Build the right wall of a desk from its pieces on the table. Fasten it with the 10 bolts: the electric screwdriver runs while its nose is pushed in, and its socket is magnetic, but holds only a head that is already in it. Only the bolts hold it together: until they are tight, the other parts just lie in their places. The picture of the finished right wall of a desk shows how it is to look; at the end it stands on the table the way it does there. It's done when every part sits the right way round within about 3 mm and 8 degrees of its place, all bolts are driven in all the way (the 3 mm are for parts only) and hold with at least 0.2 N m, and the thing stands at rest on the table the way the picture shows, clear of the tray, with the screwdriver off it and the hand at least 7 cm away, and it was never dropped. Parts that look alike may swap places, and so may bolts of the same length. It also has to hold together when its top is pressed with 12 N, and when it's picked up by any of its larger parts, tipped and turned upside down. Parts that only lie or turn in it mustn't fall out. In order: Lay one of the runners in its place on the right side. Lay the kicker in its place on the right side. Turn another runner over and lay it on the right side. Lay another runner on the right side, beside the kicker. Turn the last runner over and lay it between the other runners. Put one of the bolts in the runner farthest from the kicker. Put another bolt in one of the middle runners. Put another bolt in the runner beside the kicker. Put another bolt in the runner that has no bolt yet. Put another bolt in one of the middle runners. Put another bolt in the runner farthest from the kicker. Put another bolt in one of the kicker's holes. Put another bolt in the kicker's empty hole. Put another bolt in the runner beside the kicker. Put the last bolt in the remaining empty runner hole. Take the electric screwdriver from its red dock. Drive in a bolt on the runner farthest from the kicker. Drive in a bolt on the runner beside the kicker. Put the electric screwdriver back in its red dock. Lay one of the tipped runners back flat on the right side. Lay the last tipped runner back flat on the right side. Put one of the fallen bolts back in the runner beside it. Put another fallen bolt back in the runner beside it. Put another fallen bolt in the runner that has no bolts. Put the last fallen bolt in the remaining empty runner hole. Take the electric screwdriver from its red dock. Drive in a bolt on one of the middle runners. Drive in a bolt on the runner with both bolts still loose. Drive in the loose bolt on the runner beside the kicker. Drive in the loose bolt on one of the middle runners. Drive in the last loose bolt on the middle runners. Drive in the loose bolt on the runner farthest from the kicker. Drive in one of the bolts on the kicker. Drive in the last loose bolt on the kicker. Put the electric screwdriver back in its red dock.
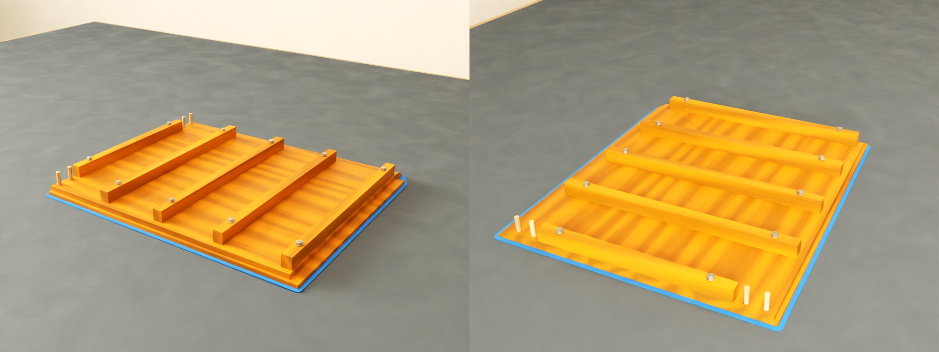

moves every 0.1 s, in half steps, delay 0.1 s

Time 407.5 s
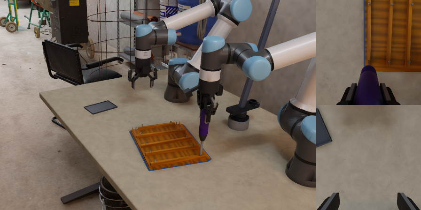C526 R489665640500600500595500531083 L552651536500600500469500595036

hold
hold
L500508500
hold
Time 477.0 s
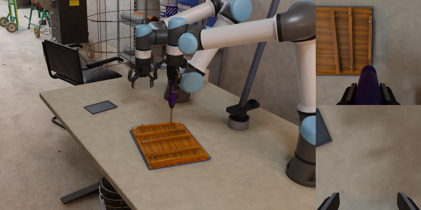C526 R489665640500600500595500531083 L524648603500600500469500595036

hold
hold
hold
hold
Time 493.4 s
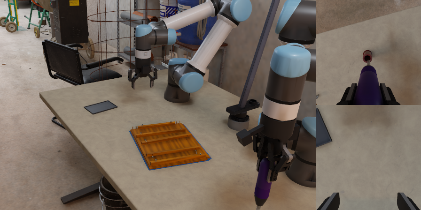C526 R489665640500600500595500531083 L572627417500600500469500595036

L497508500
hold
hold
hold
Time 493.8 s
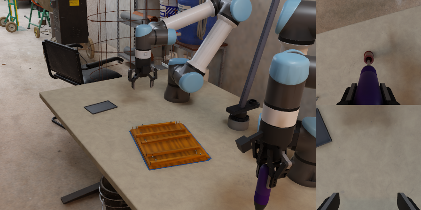C526 R489665640500600500595500531083 L571630416500600500469500595036

L500498500
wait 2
L500502500
L500508500
L500518500
L499526499
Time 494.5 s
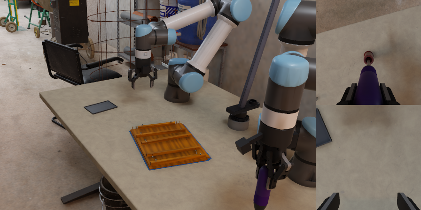C526 R489665640500600500595500531083 L571632416500600500469500595036

L499534501
L500540503
L500542503
L501542501
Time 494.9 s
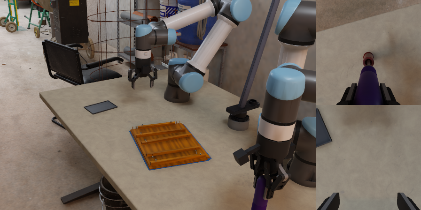C526 R489665640500600500595500531083 L571640417500600500469500595036

L500542500
L500540500
L500534500
L500528500
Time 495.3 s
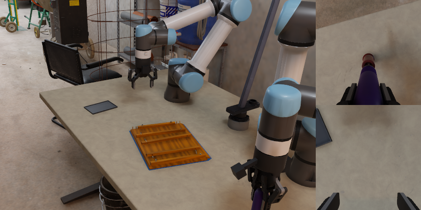C526 R489665640500600500595500531083 L571649417500600500469500595036

L500522500
L500514500
L500508500
hold
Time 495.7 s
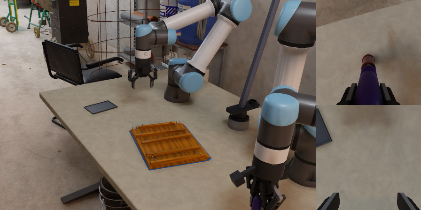C526 R489665640500600500595500531083 L571654416500600500469500595036

L500500500
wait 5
L500500500500500500526
hold
hold
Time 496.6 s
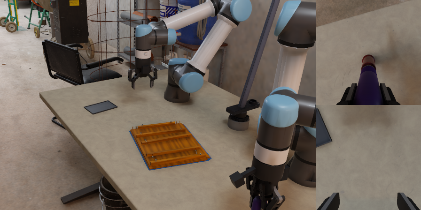C526 R489665640500600500595500531083 L571655416500600499469500595036

hold
hold
hold
hold
hold
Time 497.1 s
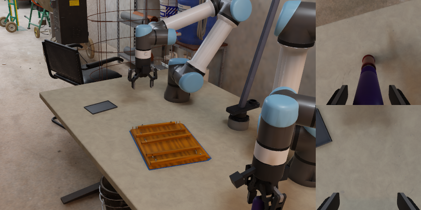C526 R489665640500600500595500531083 L571655416500600499469500595062

L500498500
L500490500
L500480500500500500508
L500462500
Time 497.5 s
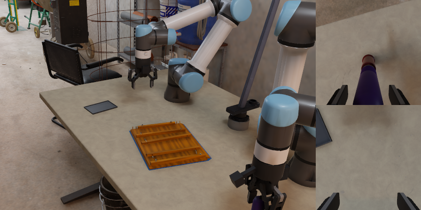C526 R489665640500600500595500531083 L571654416500600499469500595062

L500446500501500499513
L499432499
L499426499500500500505
L499426499
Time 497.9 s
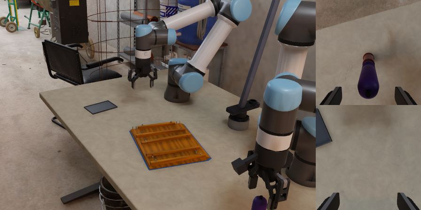C526 R489665640500600500595500531083 L571643416500600500469500595078

L501436499
L501454499503500500500
L500472500
L500488500
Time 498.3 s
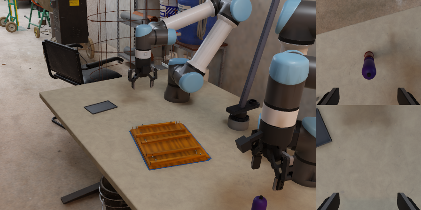C526 R489665640500600500595500531083 L571629416500600499469500595083

hold
hold
hold
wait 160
R500500500500502500500
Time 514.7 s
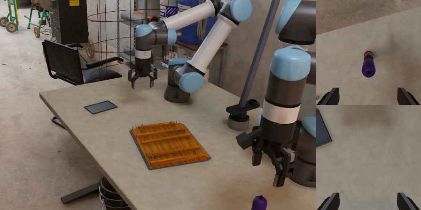C526 R489665640500600500595500531083 L571628416500600500469500595083

R501500499500506500500
R503500495500512500500
R508502491500520500500
R512504489500528500496
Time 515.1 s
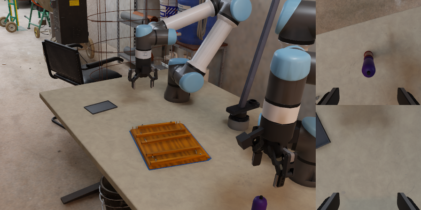C526 R489665639500600500597500524083 L571628416500600500469500595083

R515504487500534500500
R516506485500536500496
R516506485500538500500
R516506485497538500496
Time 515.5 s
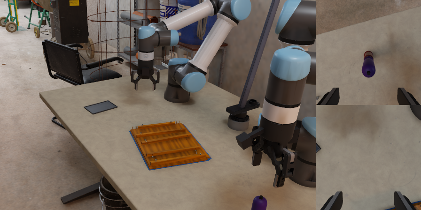C526 R492666637500600501600500499075 L571628416500600500469500595083

R515506484497538500500
R515506484500536500497
R518506484500536500500
R518506484500538500496
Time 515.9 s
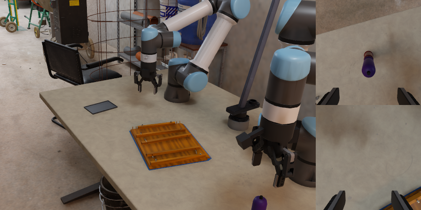C526 R496668633500600500596500470069 L571628416500600500469500595083

R516506485499538499500
R516506485499538499497
R516506485500538500500
R515506484500538500496
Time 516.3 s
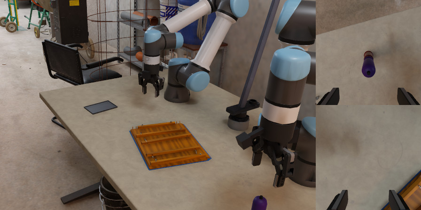C526 R500669630500600500583500444062 L571628416500600500469500595083

R515506484500538500500
R515506484499538501496
R514506485497536500500
R515506484499536499497
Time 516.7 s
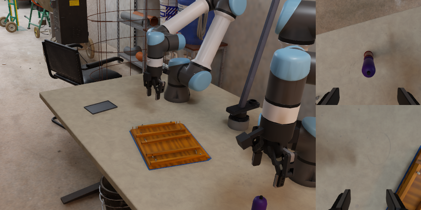C526 R503670626499600500563501423054 L571628416500600500469500595083

R515504484500538500500
R515506484500538500496
R516506485499538499500
R516506485499538499496
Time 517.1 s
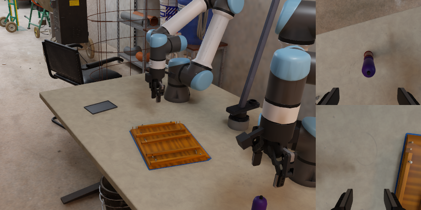C526 R506672623500600501539500408048 L571628416500600500469500595083

R515506484500536500500
R515506484500536500497
R516506485499538501500
R516506485497538500496
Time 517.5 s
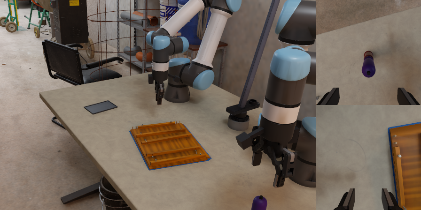C526 R509673620500600501511501401042 L571628416500600500469500595083

R515506484499538499500
R514506482500538500496
R515506484500536500500
R516506485499536499497
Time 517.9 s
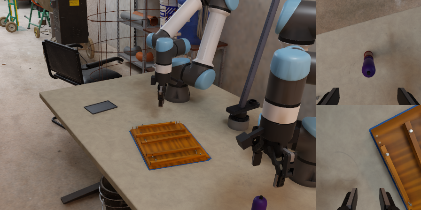C526 R513674616500600501482500402034 L571628416500600500469500595083

R516506485499538499500
R516506485500538500496
R515506484500538500500
R514504485497536500496
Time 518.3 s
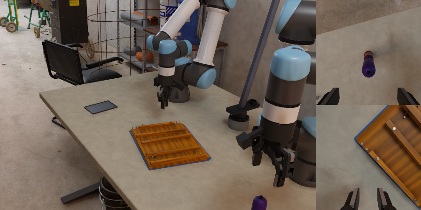C526 R516676613500600501455501411028 L571628416500600500469500595083

R514506485497538500500
R516506485500538500496
R518506484500538500500
R517504483499536499497
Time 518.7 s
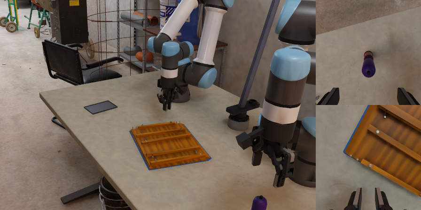C526 R520677609500600500431500428021 L571628416500600500469500595083

R515506484499536499500
R516506485500536500497
R513506488500534500500
R510504491499526499500
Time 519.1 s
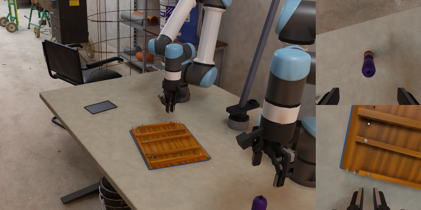C526 R523678606500600501414500449015 L571628416500600500469500595083

R506502492499518499500
R503502495500510500500
R501502499500504500500
R501500499500502500503
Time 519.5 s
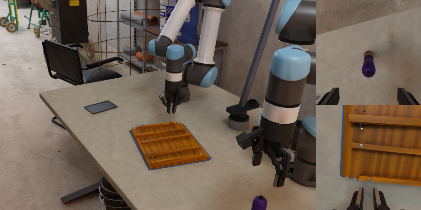C526 R524679605500600500408500460015 L571628416500600500469500595083

hold
R500500500500500500495
hold
hold
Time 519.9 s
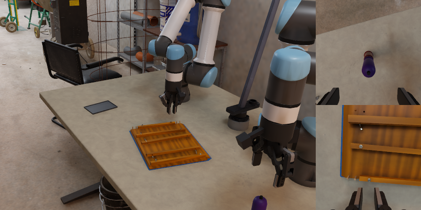C526 R524679605500600500408500461013 L571628416500600500469500595083

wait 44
R500502500
R500508500
R499516501
R497524500
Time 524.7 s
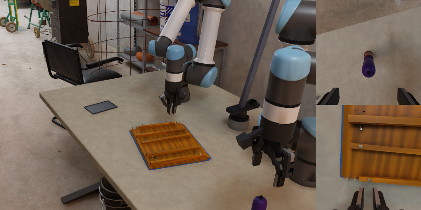C526 R524679605500600500408500461014 L571628416500600500469500595083

R499530499
R499534499
R499534499
R500526497
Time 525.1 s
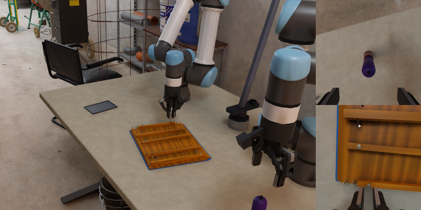C526 R524685604500600501408501461014 L571628416500600500469500595083

R501516499
R500508500
R500506500
R500502500
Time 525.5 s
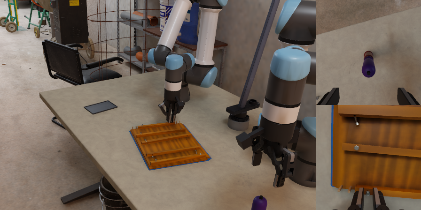C526 R524689604500600501408500461014 L571628416500600500469500595083

hold
hold
hold
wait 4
R500500500500500500486
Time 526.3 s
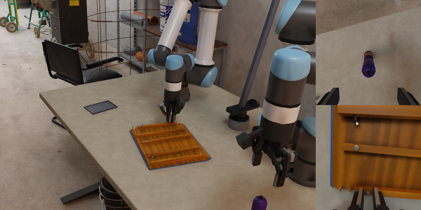C526 R524690604500600500408500461014 L571628416500600500469500595083

hold
hold
hold
R500500500499498501500
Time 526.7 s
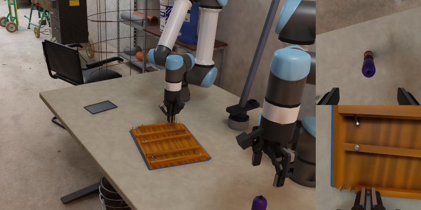C526 R524690604500600500408500461006 L571628416500600500469500595083

R500500500499482501500
R500500500500464500500
R500500500500456500500
R500500500500454500500
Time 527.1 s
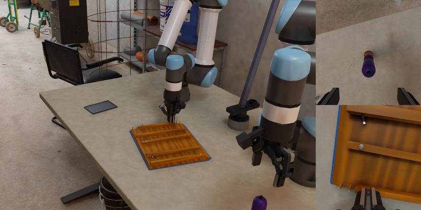C526 R524690604500600500414500449006 L571628416500600500469500595083

R500500500500454500500
R500500500500452500500
R500500500500438500500
R500500500501420501500
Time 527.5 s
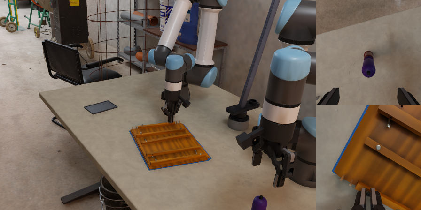C526 R524690604500600500437500422006 L571628416500600500469500595083

R500500500501412501500
R501500499501412499500
R501500499501412499500
R500498500500412500500
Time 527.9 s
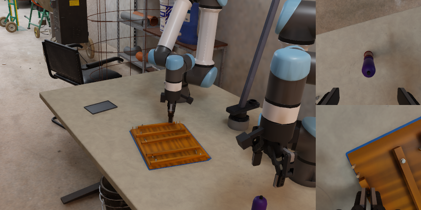C526 R524690604500600500495500400006 L571628416500600500469500595083

R500498500500412500500
R501498501500412500500
R501498501500410500500
R500498500500412500500
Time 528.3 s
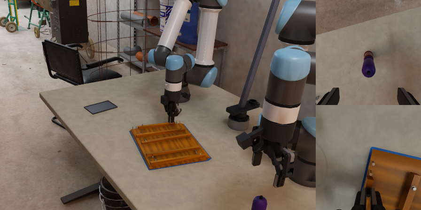C526 R524690604500600500559500419006 L571628416500600500469500595083

R500498500501410501500
R500498500500412500500
R500498500500412500500
R500498500500410500500
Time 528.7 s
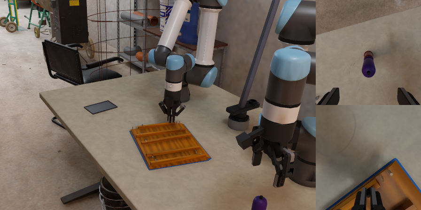C526 R524690604500600500596500472006 L571628416500600500469500595083

R500498500500412500500
R500498500500412500500
R500500500500410500500
R500500500500412500500
